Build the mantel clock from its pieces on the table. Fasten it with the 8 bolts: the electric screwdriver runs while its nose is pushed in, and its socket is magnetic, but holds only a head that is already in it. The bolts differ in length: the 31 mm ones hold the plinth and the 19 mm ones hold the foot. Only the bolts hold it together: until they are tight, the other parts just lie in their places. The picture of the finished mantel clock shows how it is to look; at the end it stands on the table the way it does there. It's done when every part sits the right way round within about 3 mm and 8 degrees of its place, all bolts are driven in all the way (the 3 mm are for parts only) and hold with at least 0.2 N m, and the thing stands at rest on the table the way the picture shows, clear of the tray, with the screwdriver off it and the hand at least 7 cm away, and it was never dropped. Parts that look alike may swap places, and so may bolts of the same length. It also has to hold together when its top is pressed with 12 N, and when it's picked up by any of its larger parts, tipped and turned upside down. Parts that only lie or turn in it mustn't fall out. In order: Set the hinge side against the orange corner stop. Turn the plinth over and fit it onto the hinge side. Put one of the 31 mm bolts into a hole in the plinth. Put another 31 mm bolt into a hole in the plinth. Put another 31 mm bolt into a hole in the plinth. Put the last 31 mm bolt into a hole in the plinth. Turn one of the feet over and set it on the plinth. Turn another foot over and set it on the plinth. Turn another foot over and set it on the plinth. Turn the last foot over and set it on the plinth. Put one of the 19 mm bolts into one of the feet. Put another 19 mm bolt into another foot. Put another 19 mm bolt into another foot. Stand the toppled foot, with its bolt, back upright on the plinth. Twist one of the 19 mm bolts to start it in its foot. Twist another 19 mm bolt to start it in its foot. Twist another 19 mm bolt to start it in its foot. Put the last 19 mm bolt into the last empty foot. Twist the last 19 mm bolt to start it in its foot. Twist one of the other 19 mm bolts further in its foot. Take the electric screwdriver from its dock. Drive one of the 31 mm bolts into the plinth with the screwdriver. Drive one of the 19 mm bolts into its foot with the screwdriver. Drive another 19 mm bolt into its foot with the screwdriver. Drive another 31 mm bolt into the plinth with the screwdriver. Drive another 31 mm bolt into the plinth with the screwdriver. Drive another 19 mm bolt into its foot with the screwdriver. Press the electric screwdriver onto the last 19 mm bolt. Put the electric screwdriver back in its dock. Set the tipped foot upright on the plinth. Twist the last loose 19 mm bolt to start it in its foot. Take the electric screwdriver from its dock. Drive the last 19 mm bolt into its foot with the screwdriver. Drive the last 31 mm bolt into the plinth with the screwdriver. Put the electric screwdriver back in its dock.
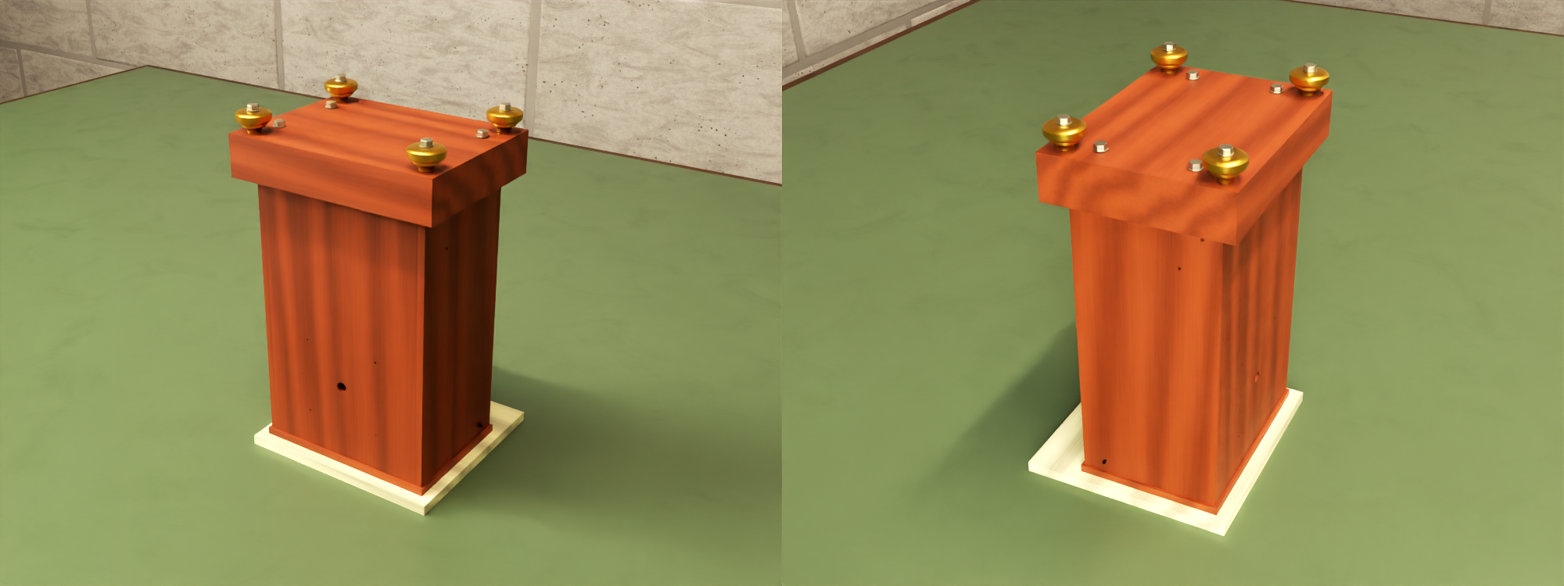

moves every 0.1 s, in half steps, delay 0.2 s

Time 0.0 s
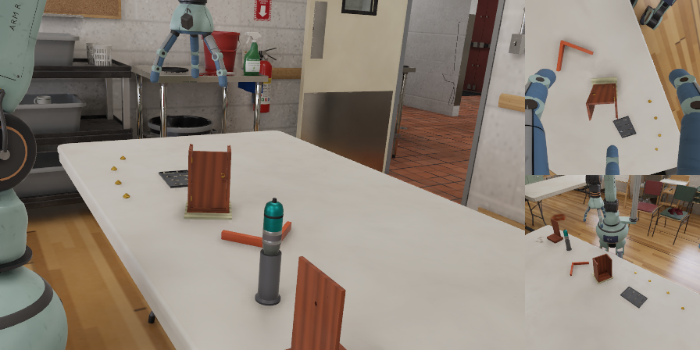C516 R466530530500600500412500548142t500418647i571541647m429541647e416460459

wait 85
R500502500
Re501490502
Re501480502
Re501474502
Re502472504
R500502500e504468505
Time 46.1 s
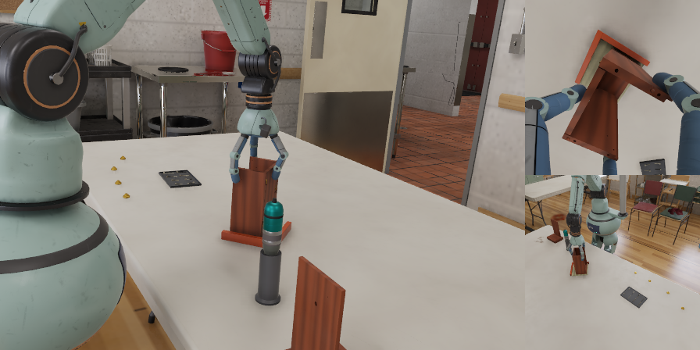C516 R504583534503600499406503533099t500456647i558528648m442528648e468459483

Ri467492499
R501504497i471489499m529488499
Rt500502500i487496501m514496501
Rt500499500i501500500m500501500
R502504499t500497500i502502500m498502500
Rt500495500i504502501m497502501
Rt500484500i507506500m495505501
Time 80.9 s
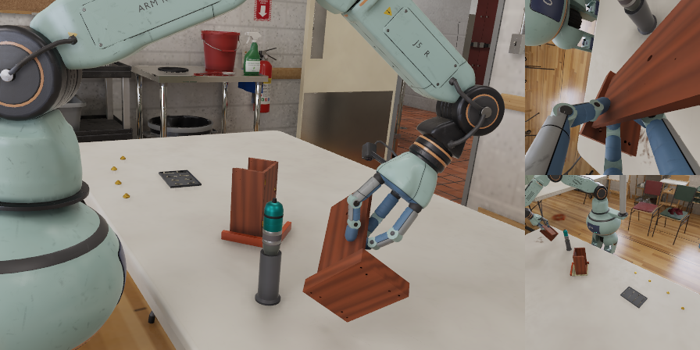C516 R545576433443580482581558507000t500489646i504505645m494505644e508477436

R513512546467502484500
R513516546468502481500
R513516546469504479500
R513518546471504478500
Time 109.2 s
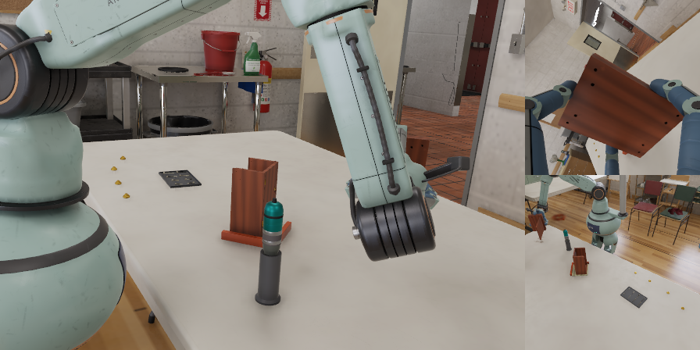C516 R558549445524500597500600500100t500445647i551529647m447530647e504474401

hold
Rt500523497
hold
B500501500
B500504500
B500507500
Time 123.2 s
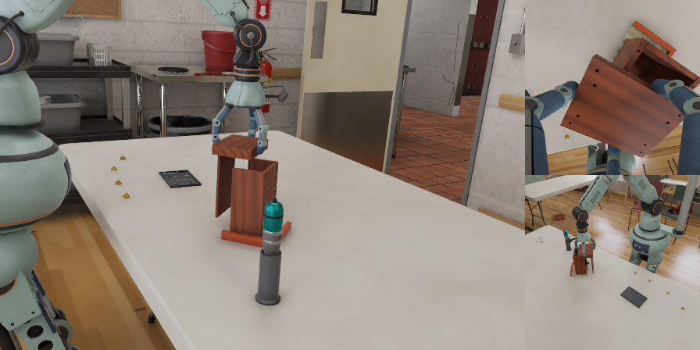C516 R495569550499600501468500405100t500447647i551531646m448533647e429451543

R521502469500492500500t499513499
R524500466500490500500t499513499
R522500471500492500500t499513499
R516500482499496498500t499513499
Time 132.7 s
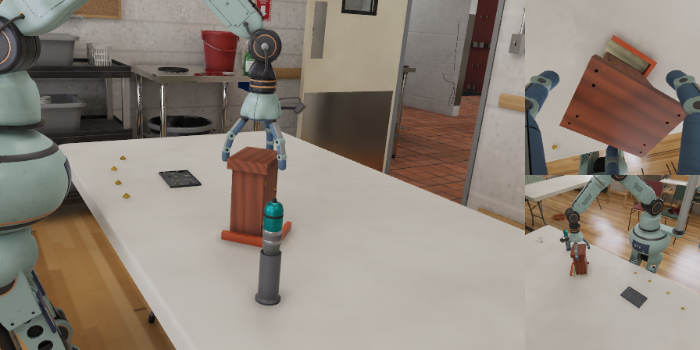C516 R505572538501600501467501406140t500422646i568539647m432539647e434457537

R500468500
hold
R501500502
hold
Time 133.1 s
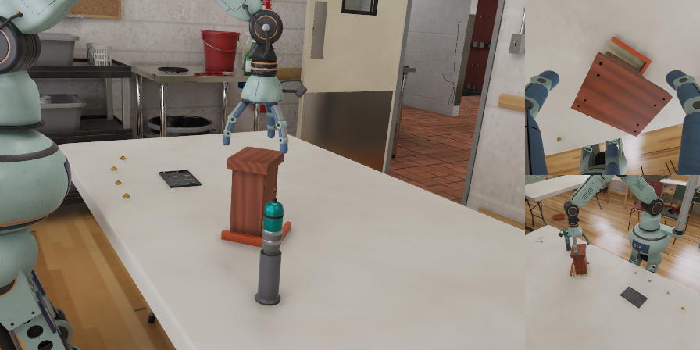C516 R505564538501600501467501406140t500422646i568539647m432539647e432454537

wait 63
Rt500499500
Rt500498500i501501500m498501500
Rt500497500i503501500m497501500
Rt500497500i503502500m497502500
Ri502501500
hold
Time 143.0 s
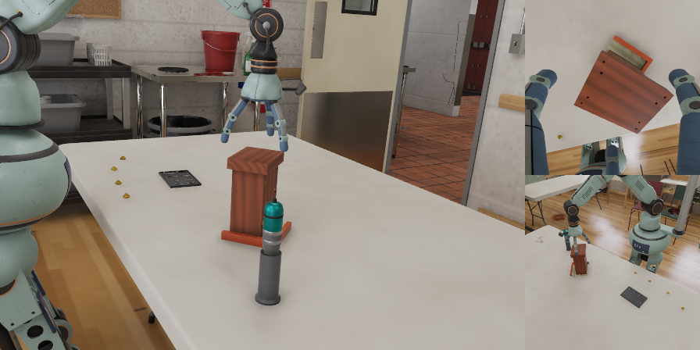C516 R504562540500600501469501405138t500423648i567539648m433538648e430452538

R444504578498470501500t500524500i468481497m532482497
R443510579500468500500t500512499i485492497m515492497
R444518577501468502500t500516496i481489491m518489491
R447526573500466504500t500523490i483490486m517490486
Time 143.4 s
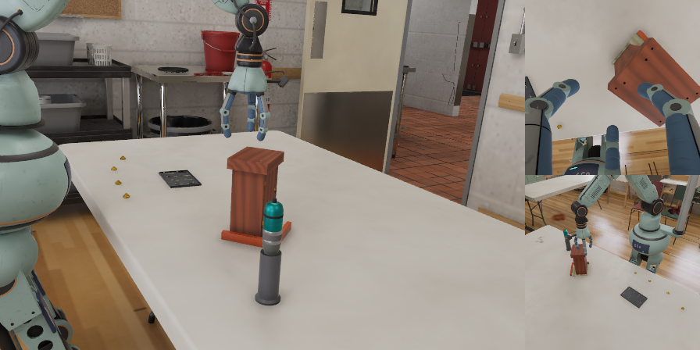C516 R493562556500600500489500401063t500452651i530517651m470518651e423447546

R447536575500466504500t500491497i521512498m479512498
R448542577500466504500i528516502
R449544574500466504500t500479502
R451544573499466503500
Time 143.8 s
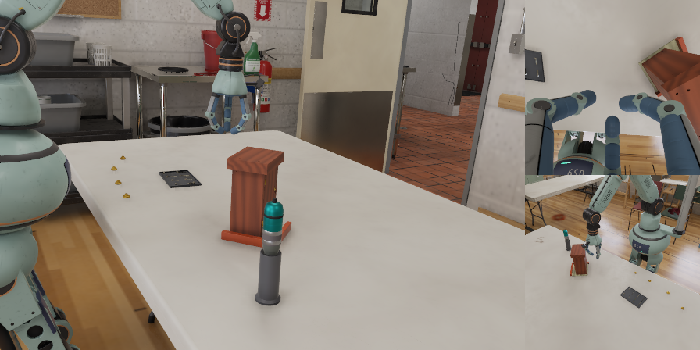C516 R481568572498600499515499401049t500461646i526515645m474515645e421448554

R453544573499468503500
R451544573501466502500
R448544577501466502500
R448542577501466502500
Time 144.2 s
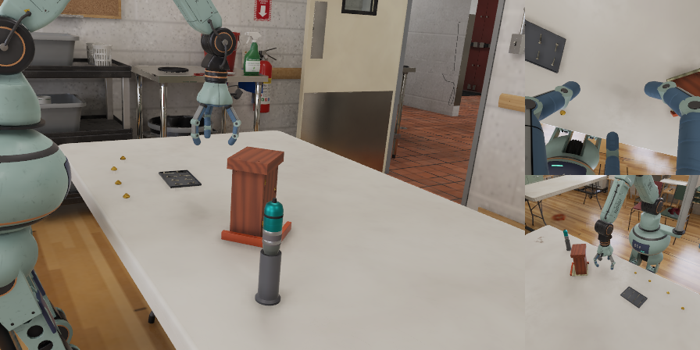C516 R470578589497600497540498408089t500447647i545526647m454526647e421452565

R450542576503466501500
R449542574503466501500
R448542570504466500500
R446544571504466498500
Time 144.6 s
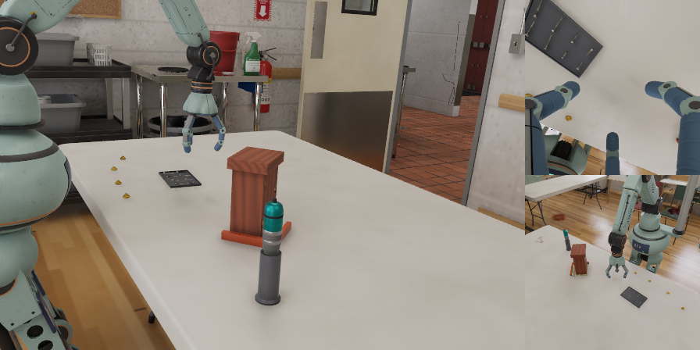C516 R459588606497600496563499422090t500447647i546526646m454526647e419457577

R449542568504470498500
R453540564504472498500
R463536555504476498500
R473534542504482498500
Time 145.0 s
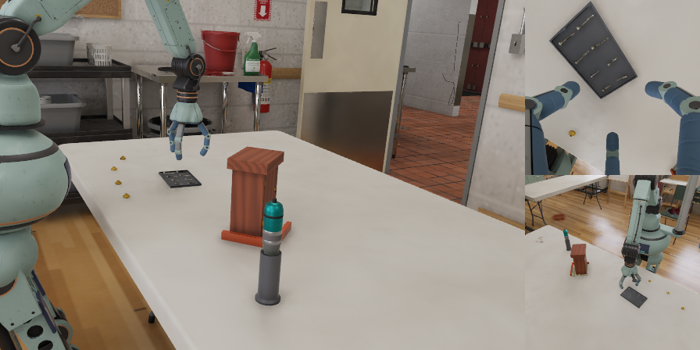C516 R448597621498600497580499440090t500447647i546526646m454527647e416463588

R484532524504490500500
R494528511503494501500
R499516503
hold
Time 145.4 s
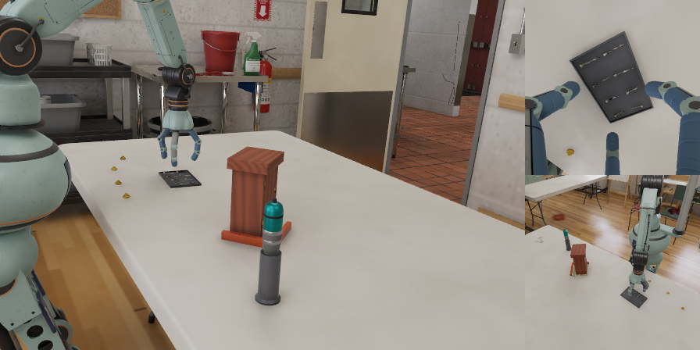C516 R443605629499600499586500450090t500447647i546526646m454527647e415469593

hold
hold
hold
hold
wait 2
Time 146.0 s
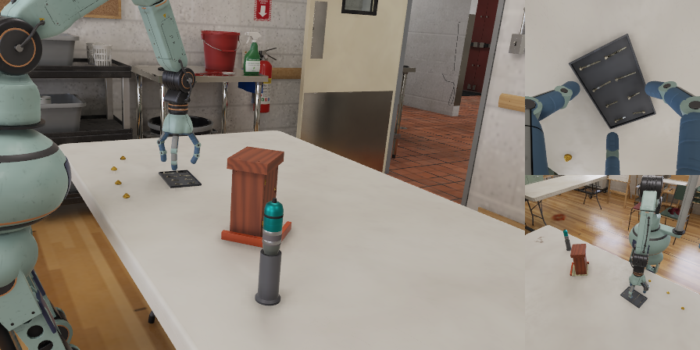C516 R443606629499600499587500450090t500447647i546526646m454527647e416469593

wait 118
R501500502500506500500
R501502502500512500500t500504500i496498500m504498500
R502502504500518500500t500506500i492496500m507496500
R502502504500524500500t500515498i481489497m518489497
R502502506498530501500t500524495i471483492m529483492
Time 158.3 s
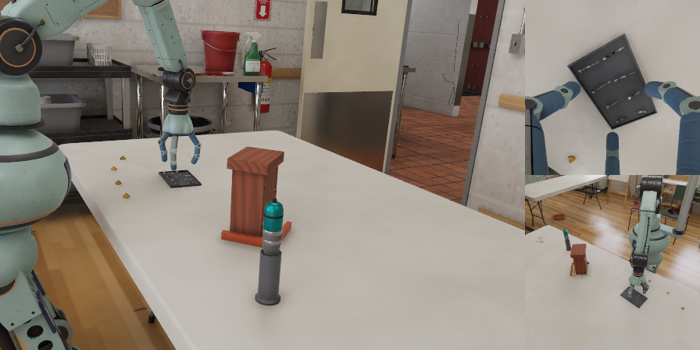C516 R443606630499600499582500443084t500450647i543525646m457525647e416470594

R502502506498534501500t500530492i467481487m534481487
R502504506498534501500t500517494i482490492m519490493
R502504504498534501500t500505495i495497492m505497493
R502504506500536500500t500486499i519511499m481510498
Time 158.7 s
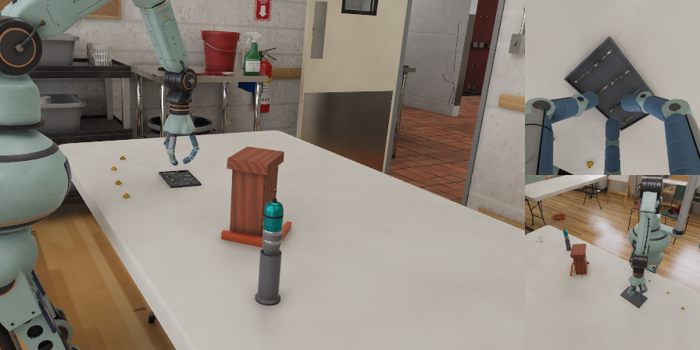C516 R443607631498600498566500425015t500479640i511506636m489507637e416471594

R502504506500536500500t500490496i514508497m486507496
R502504506498536501500t500493494i513507499m487507498
R502504506498536501500i501501498m499501498
R502504506498536501500t500502497
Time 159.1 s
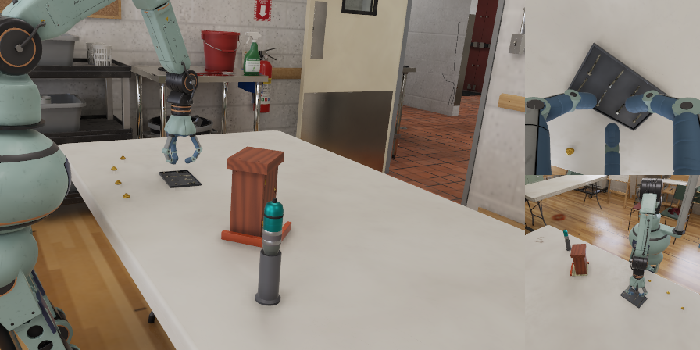C516 R444608632497600498542499409042t500470635i524514633m476514633e417472595

R502502506498536501500t500507500i495497500m505498500
R502502504500534500500t500508500m505497500
R502504504500534500500t500501499i496497498m505497498
R502504506498534501500t500504496i489493494m512493494
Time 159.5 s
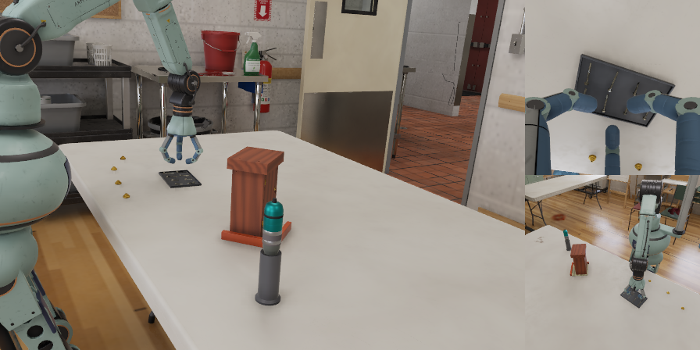C516 R444608633496600498516498401034t500475633i522513633m478513633e417474596

R502504506498532501500t500508495i485491491m515491491
R502506504498530501500t500512493i482490488m517490488
R501510502498524501500t500514493i483491488m516491488
R499520503500516500500t500511495i487493492m513493492
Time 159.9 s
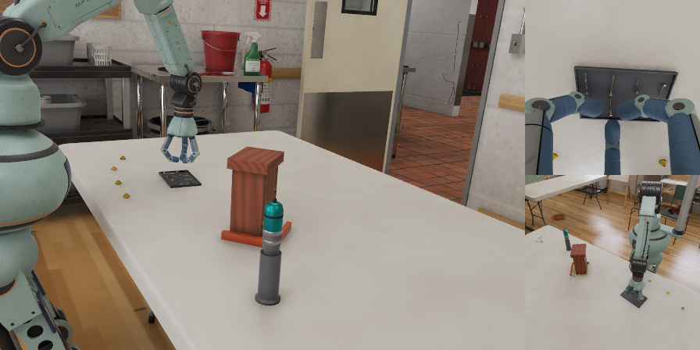C516 R445610634495600497491497400007t500483628i508504625m492504625e418475596

R499530503t500508499i488494494m513496494
R499522503t500505500i491496496m511497495
R501508502500500500500t500495507i508506507m493507507
hold
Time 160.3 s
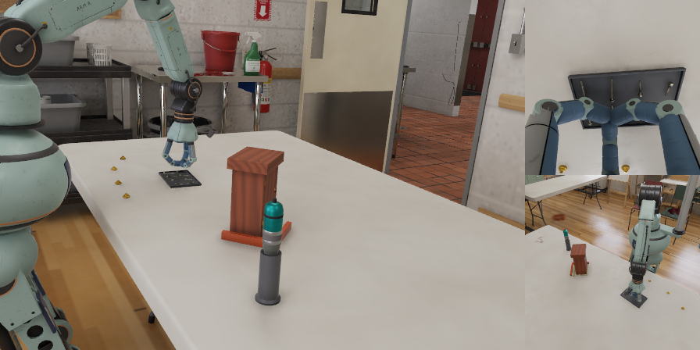C516 R445614635495600498484497401000t500489627i505502627m493500627e419479598

hold
hold
hold
Rm500501500
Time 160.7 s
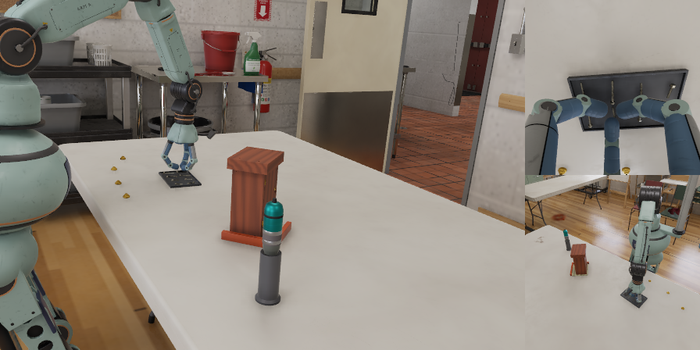C516 R445614635495600498484497401015t500484633i513508632m486507633e419479598

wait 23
R500504500
R496516502
R494526502
R496526502
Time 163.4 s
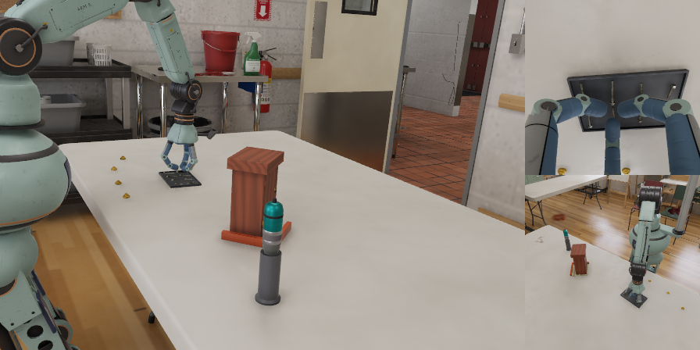C516 R444616635495600498484497401015t500484633i513508632m487508632e419480599

R498520501
R497510503501504502500
R497504508501510502500
R497502508500512500500
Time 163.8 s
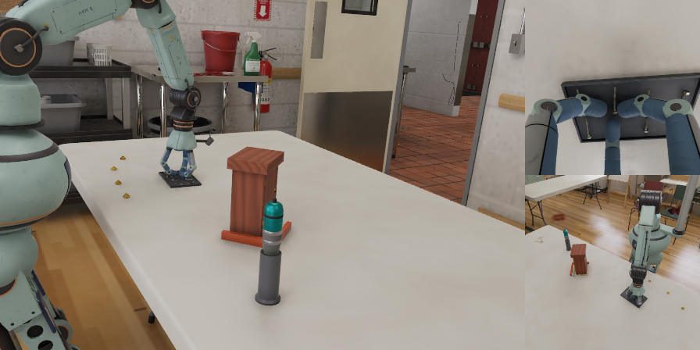C516 R443620635494600498483497402015t500484633i513508632m487508632e420484600

R497502508500510500500
R497500503500506500500
R500500500
R504502494
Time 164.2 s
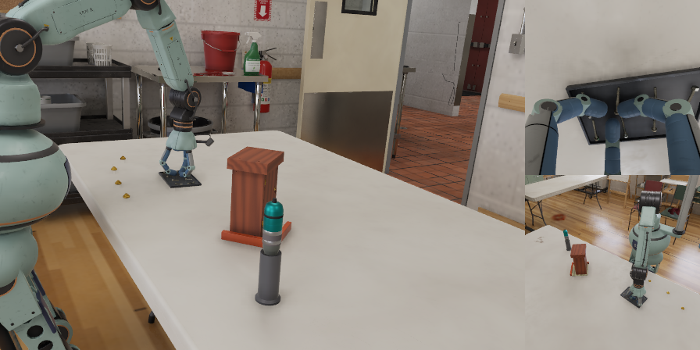C516 R443620637494600498476497403015t500484633i513508632m487508632e419484600

R507502491
R504502494
hold
hold
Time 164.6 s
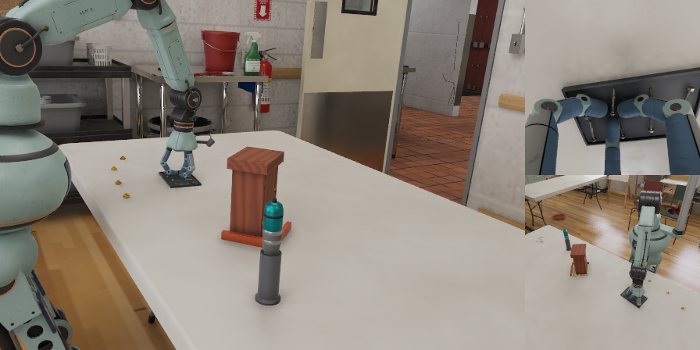C516 R444621636494600498475497403015t500484633i513508632m487508632e420484600

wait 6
Rt500505500i496497500m504498500
hold
Rm504498500
Rt500504500i496498500m504497500
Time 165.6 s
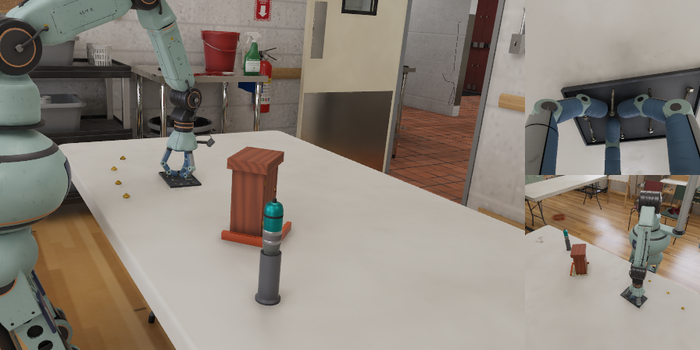C516 R444621635494600498475497403011t500487632i512507632m488507632e420484600

Rt500504500i496498500m504497500
Rt500504500m504497500
Rt500500499i499500500m501499499
Rt500501498i497498497m504498496
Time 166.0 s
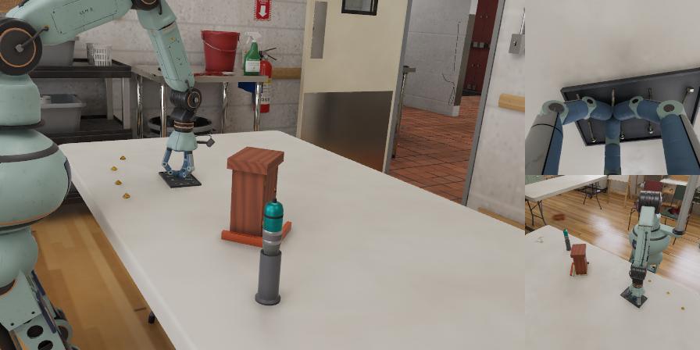C516 R444621635494600498475497403002t500492632i508504633m492505633e420484600

Rt500502497i496498496
Rt500502499
Rt500502499i497498498
Ri496498497m504498497
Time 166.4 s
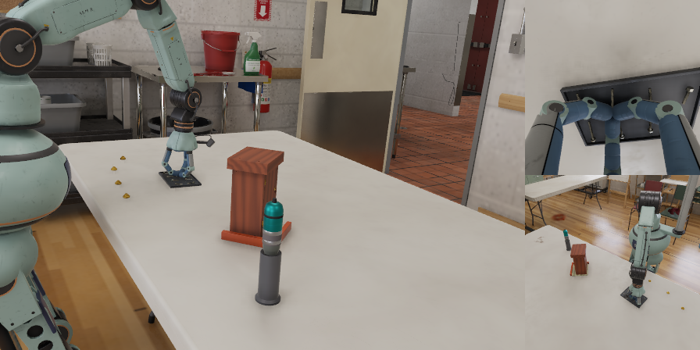C516 R444621635494600498476497403001t500492631i507504632m493504632e420484600

Rt500503499i495497497m505497497
Rt500504498i495497496m506497496
hold
R502498499
R502494499
